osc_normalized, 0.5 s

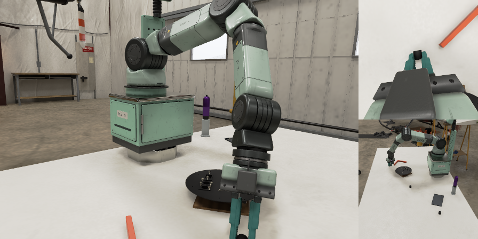R 566 -203 799, 17 -32 -93, -88 -47 0, 21. Camera 806 -572 1091, -74 65 -19, 66 75 2

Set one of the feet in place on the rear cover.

[-0.220, 0.322, 0.176, 0.474, 0.263, 0.036, 1.00]
